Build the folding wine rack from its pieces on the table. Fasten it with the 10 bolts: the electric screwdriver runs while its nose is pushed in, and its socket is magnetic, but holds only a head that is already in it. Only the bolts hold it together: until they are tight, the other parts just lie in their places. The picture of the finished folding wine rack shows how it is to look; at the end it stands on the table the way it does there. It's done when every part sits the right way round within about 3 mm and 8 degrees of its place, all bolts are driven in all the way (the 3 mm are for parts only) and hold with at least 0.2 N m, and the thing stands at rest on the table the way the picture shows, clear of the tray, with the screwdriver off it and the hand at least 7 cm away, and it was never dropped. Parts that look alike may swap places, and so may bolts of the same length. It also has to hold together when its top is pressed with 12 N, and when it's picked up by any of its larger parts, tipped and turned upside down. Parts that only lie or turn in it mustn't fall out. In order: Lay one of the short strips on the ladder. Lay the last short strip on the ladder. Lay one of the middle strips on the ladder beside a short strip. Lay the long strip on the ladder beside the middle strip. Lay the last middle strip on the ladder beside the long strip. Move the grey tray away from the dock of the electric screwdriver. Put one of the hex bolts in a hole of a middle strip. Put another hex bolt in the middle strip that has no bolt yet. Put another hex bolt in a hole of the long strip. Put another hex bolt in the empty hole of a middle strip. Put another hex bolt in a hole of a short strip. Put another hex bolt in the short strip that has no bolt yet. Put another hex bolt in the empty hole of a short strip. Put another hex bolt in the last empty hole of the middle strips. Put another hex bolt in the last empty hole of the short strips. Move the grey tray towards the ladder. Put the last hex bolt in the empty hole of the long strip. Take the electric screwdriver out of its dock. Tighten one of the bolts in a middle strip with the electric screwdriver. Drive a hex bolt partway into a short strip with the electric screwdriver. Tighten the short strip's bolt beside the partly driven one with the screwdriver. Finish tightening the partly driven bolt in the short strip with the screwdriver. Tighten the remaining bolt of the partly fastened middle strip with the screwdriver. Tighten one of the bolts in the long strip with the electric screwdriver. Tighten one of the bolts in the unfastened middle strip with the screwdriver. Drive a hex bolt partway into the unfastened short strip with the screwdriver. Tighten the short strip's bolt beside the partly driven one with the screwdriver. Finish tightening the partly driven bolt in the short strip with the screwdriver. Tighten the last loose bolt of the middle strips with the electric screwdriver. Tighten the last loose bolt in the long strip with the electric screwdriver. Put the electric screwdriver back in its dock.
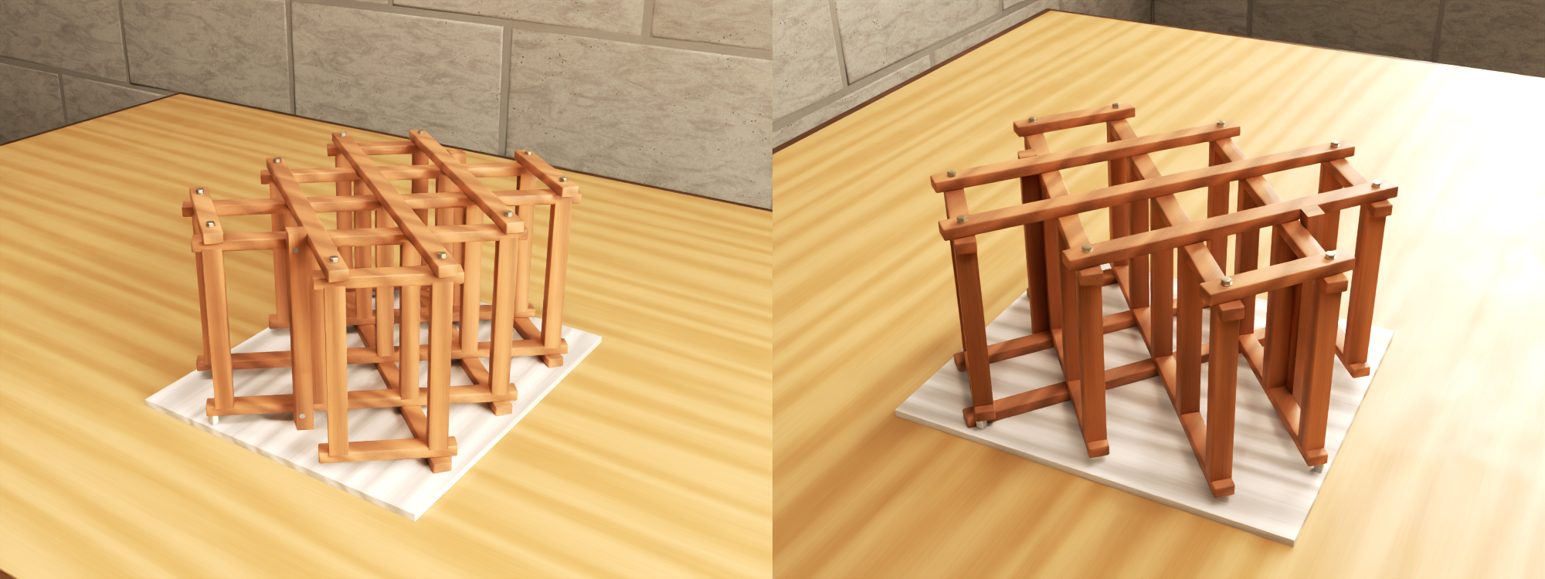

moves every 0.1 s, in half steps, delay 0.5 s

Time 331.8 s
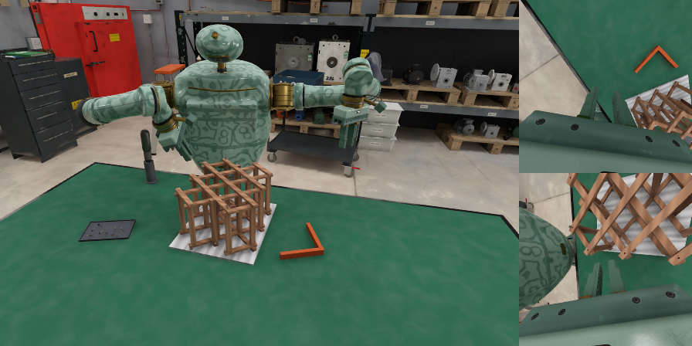C528 R444602465529589534499536407013e368570483 L569592470501600500418501443026e599565530

R456518462501512535500
R452522464501514535500
R450526464500514536500
R451528462497512535500
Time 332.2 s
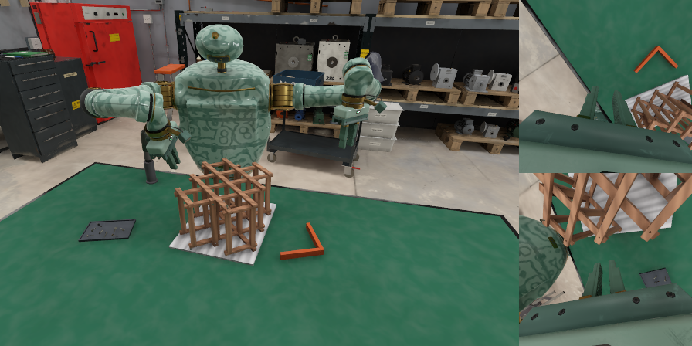C528 R435605456510592538480539410013e375563481 L569592470501600500418501443026e599565530

R454532463495512535500
R451542468495512535500
R447552474494510534500
R443564475494510532500
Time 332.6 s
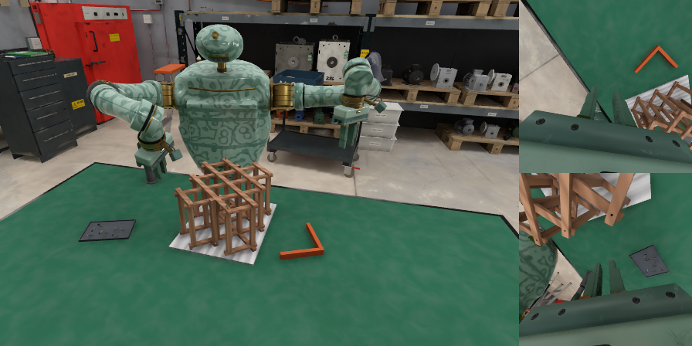C528 R426609448491591540461533414013e382557480 L569592470501600500418501443026e599565530

R440574480493508528500
R444582491495506523500
R450584502495504516500
R460580512497502509500
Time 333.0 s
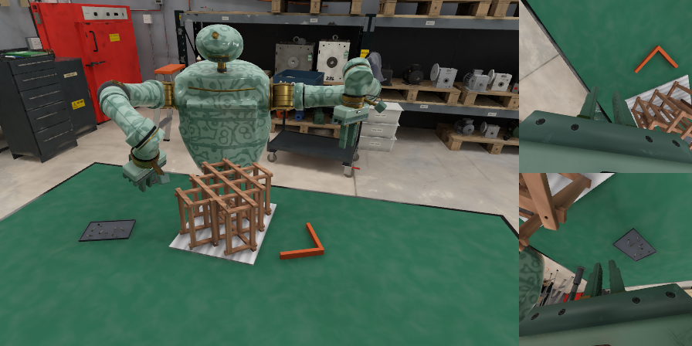C528 R415616440471587540446520418013e391558477 L569592470501600500418501443026e599565530

R467570515
R477556514499500503500
R486542513
R493526511
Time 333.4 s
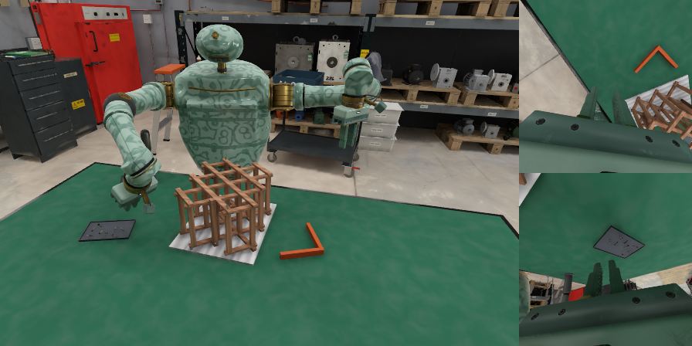C528 R403631436457581539438505422013e393567476 L569592470501600500418501443026e599565530

R496514506
hold
hold
hold
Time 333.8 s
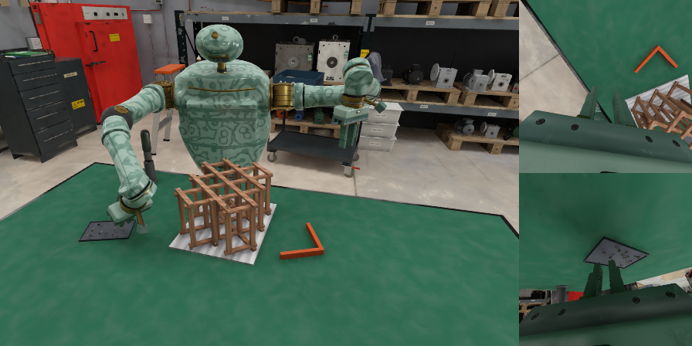C528 R396647438453579539437501422013e389577476 L569592470501600500418501443026e599565530

hold
hold
hold
hold
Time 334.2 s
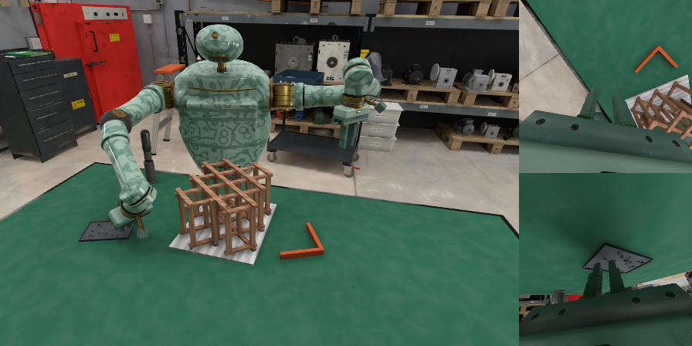C528 R395651440453579539437501422013e388579477 L569592470501600500418501443026e599565530

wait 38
R497500505
R496500508
R492500509
R489504512500502500500
R487508513
R489510510500502500500
R492510507500502500500
R496510506
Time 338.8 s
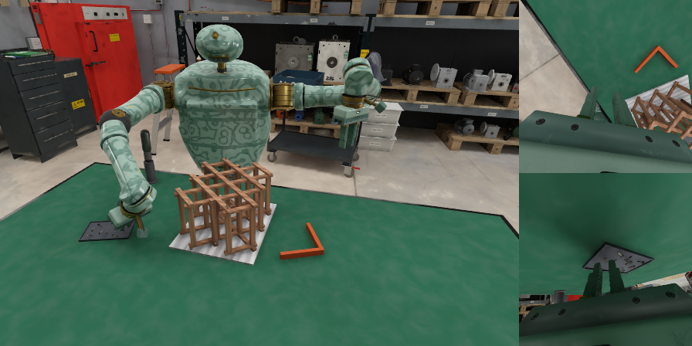C528 R394651440453579539437501422013e387579477 L569592470501600500418501443026e599565530

R497510503
R498508501
R500506500
R501504502
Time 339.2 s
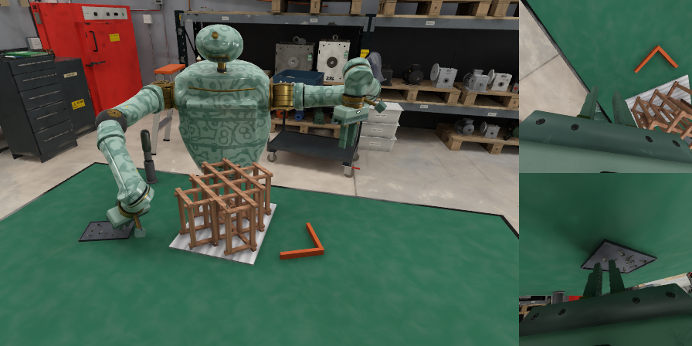C528 R392653443454579539436501423013e383579478 L569592470501600500418501443026e599565530

R501502502
hold
R501500502499500498487
hold
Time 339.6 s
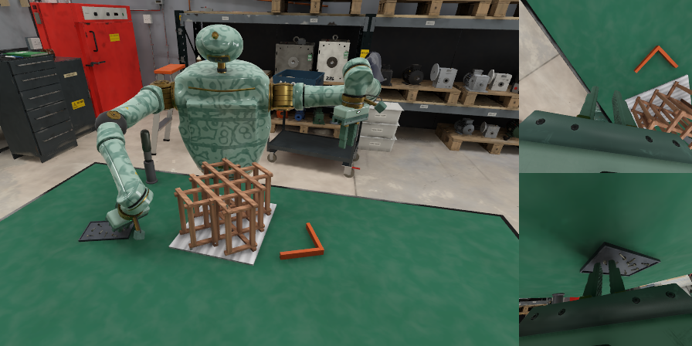C528 R391655443454579540435501424013e383581478 L569592470501600500418501443026e599565530

R498500501500500500500
hold
hold
hold
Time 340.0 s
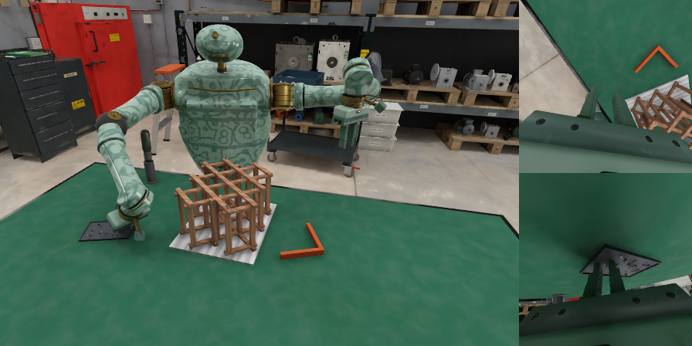C528 R391656443454579540436501424013e383581478 L569592470501600500418501443026e599565530

hold
hold
hold
hold
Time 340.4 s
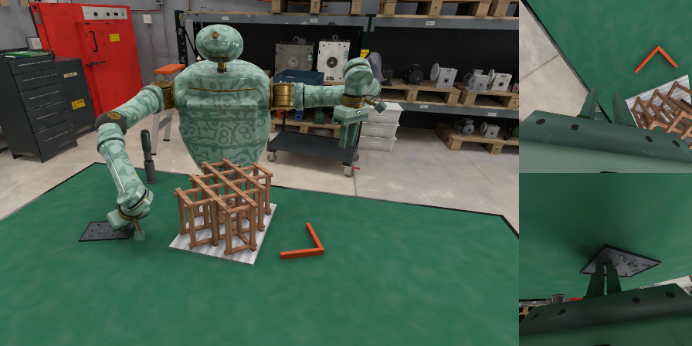C528 R391656443454580540436501424006e383581478 L569592470501600500418501443026e599565530

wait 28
R501490502
R501476502
R501452502
R504432505501500497500
R515418512503498491500
R525410519505496484500
R534416525506492475500
R537424530506490468500
R542438530506488466500
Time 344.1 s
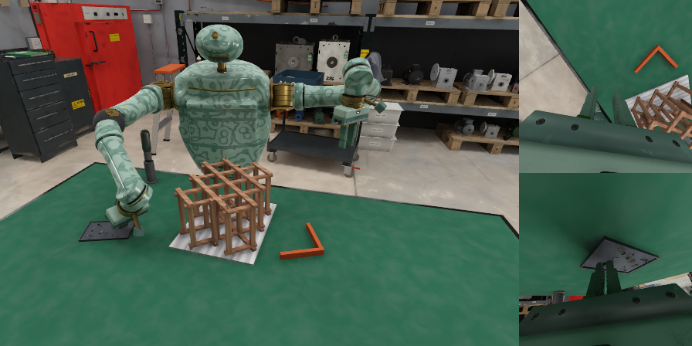C528 R391649443454580539436501423006e381575478 L569592470501600500418501443026e599565530

R546450529506488466500
R546458531506488466500
R546462531505488465500
R548468530502486463500
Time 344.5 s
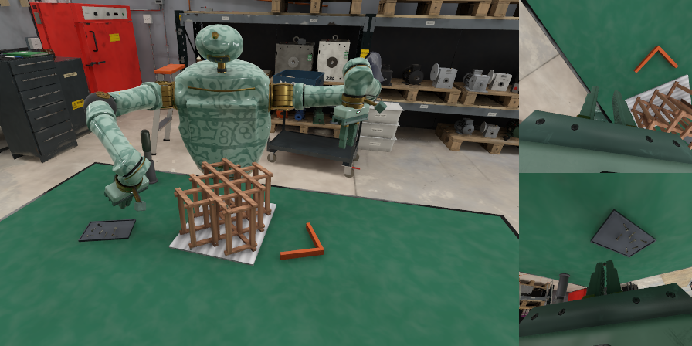C528 R397631447465585539441512420006e373563482 L569592470500600500418501443026e599565530

R550472530500486464500
R549474528499486465500
R548474528497486465500
R546476529497486465500
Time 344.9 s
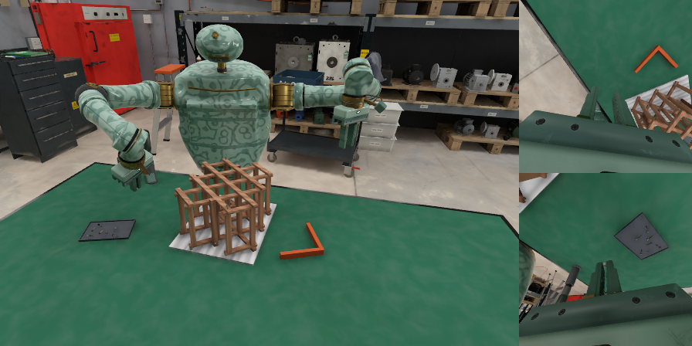C528 R406621453480590540451526417006e369561484 L569592470500600500418501443026e599565530

R546478531494486464500
R548478530494486464500
R549478528492486465500
R547480526491488467500
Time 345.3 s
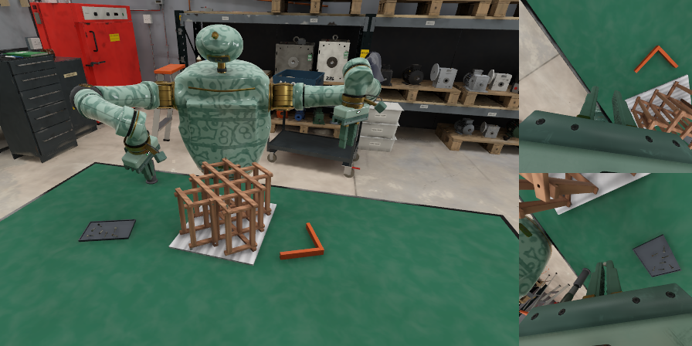C528 R417614460502592538471537412006e362563488 L569592470500600500418501443026e599565530

R546480531490488465500
R543482532488486466500
R544484531487486467500
R546486529487488467500e489540510
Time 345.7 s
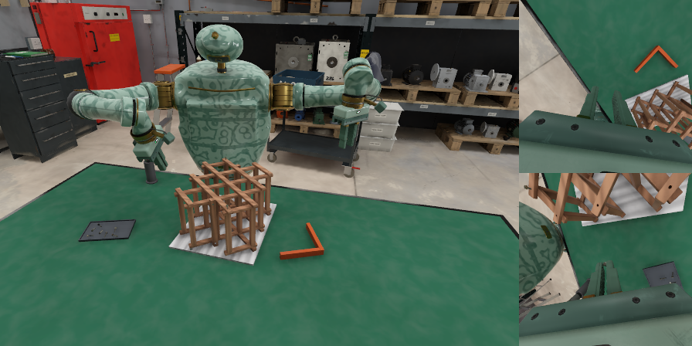C528 R427609466521591535491538408006e358569490 L569592470501600500418501443026e599565530

R545486527485488467500
R544490525485490469500
R542492524483490470500
R539496523484492472500
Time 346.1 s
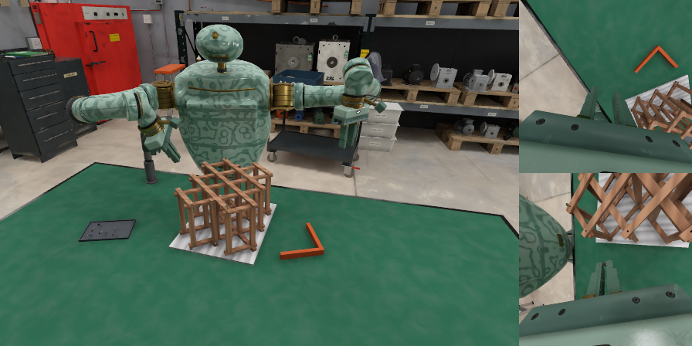C528 R436606471537587531506531405006e355573492 L569592470501600500418501443026e599565530

R537500523485492475500
R530510519490494482500
R519518513492496488500
R506518506
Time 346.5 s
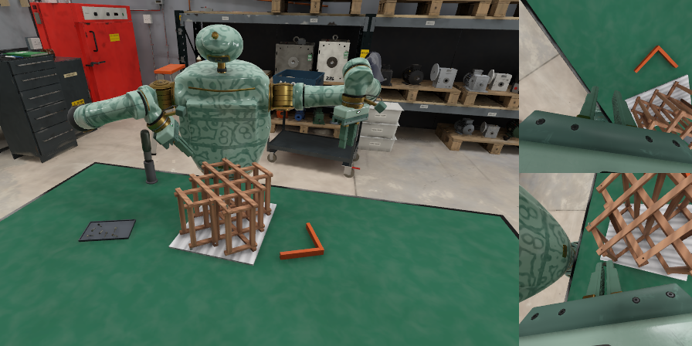C528 R445603477554580526521517404006e353580494 L569592470501600500418501443026e599565530

R501514502
hold
R500502500
hold
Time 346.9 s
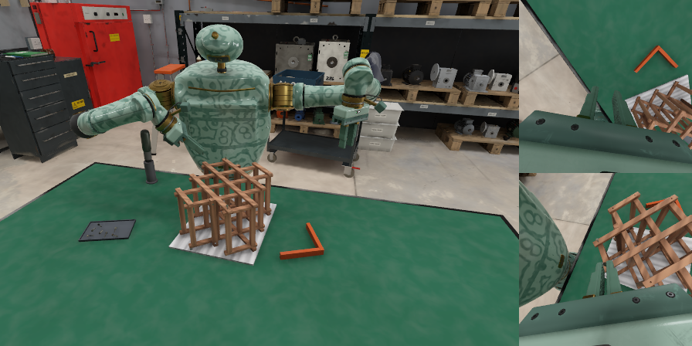C528 R453604482566572522528503404006e353587495 L569592470501600500418501443026e599565530

hold
hold
hold
hold
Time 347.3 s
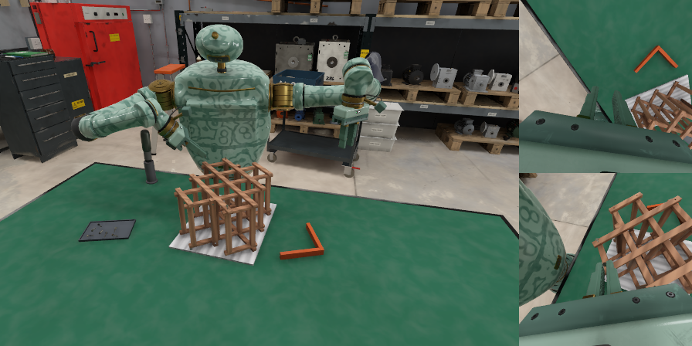C528 R454607482568570521529500404006e352589496 L569592470501600500418501443026e599565530

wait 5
R501500502
R501504502
R499506503
R498508501
R499508503
R499508503
R499508503
R499508503
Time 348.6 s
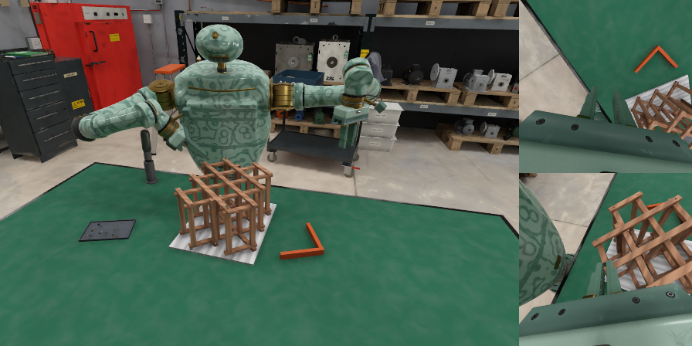C528 R454607482568570521529500404006e352589496 L569592470501600500418501443026e599565530

R501510502
R500508500
R500506500
R498504501
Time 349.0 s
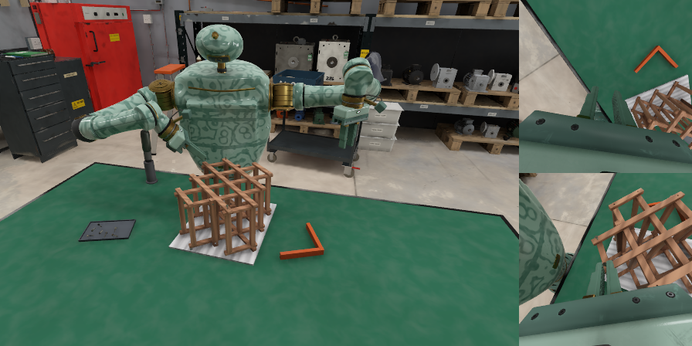C528 R454609482568570521529500404006e352590497 L569592470501600500418501443026e599565530

hold
R498502501
hold
R500500500
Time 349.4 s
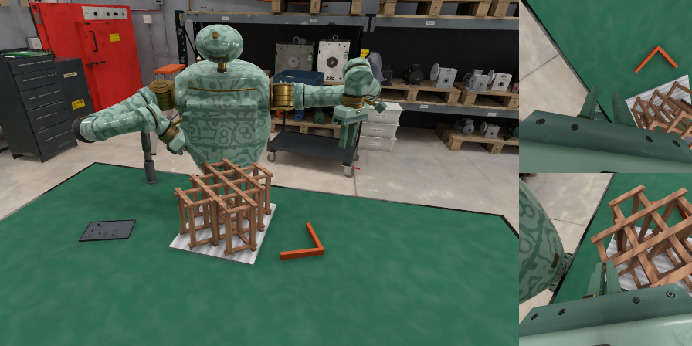C528 R454611482568570521529500404006e352591497 L569592470501600500418501443026e599565530

R502500499
hold
R503500501
R501500504
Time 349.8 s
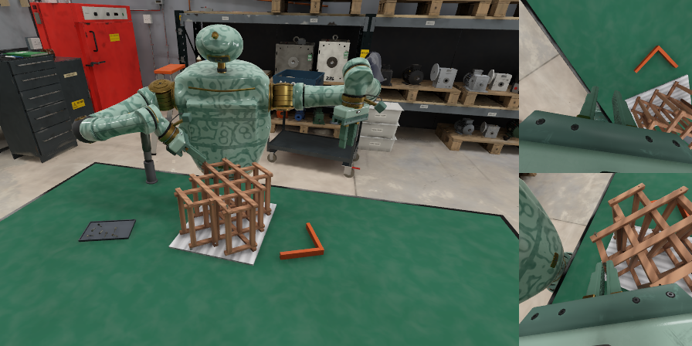C528 R454612482568570521529500404006e351591498 L569592470501600500418501443026e599565530

R499500504
R498500501
R497500499
R500502500
hold
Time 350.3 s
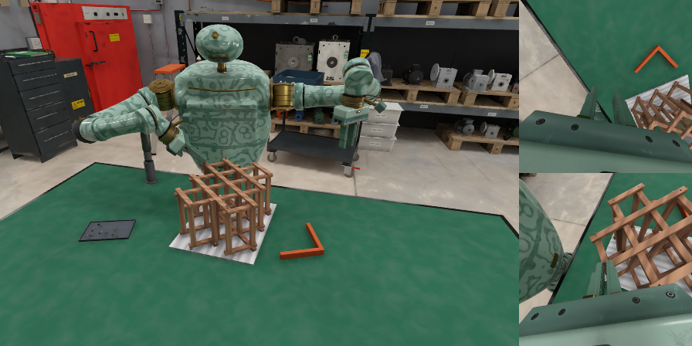C528 R454612482568570521529500404006e352591497 L569592470501600500418501443026e599565530

hold
R501500502
hold
R501500502
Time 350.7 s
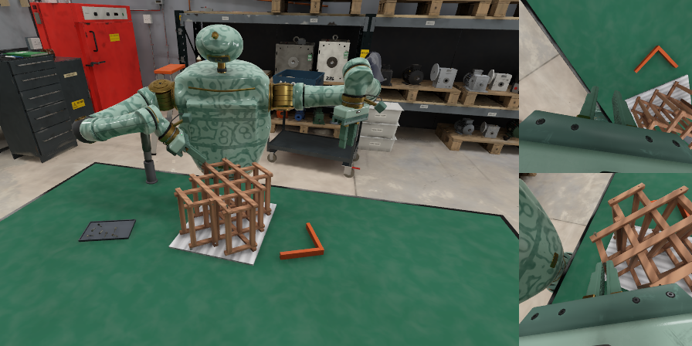C528 R454612482568570521529500404006e352592498 L569592470501600500418501443026e599565530

hold
hold
hold
R501500502500500500515
R501500502500500500507
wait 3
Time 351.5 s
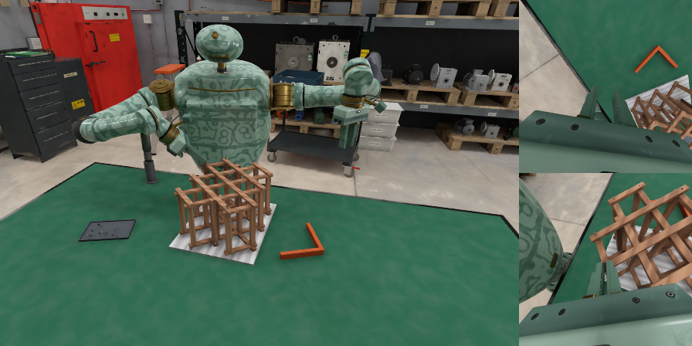C528 R454613482568570521529500404006e352592498 L569592470501600500418501443026e599565530

hold
hold
hold
hold
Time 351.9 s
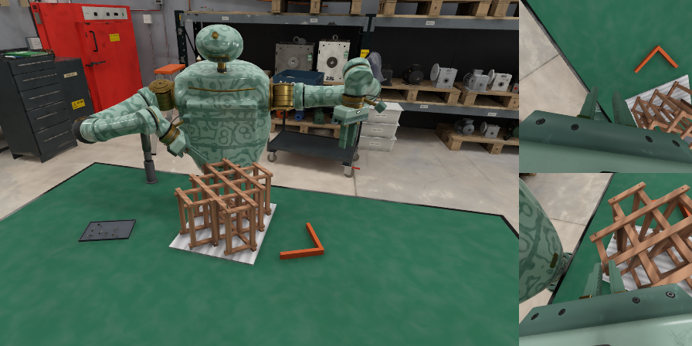C528 R454613483568570521529500404013e352592498 L569592470501600500418501443026e599565530

hold
hold
hold
hold
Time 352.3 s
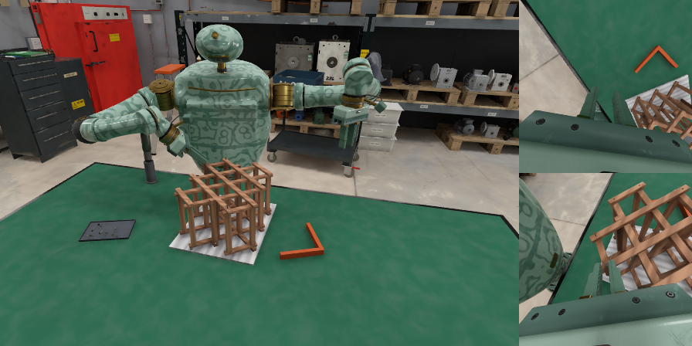C528 R454613483568570521529500404013e352592497 L569592470501600500418501443026e599565530

hold
hold
hold
hold
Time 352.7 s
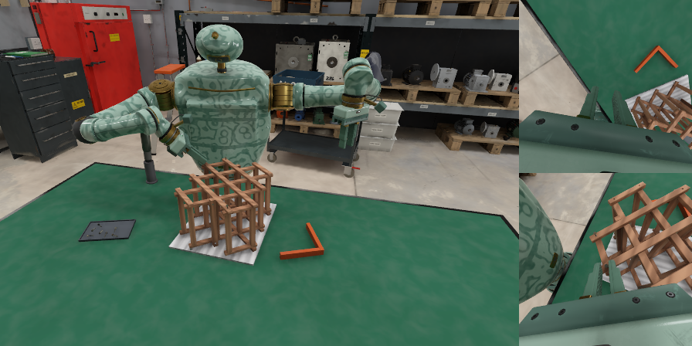C528 R454613483568570521529500404013e352592498 L569592470501600500418501443026e599565530

hold
hold
hold
hold
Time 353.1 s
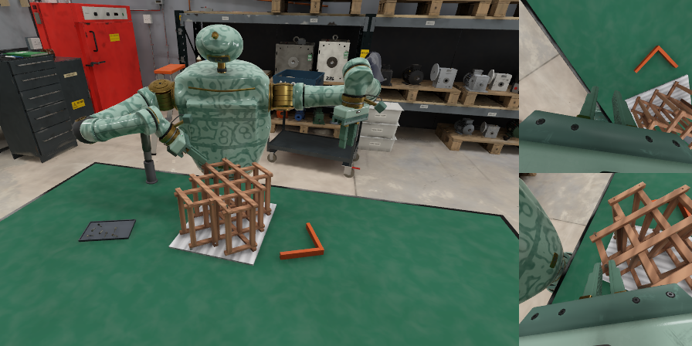C528 R454613483568570521529500404013e352592498 L569592470501600500418501443026e599565530

hold
hold
hold
hold
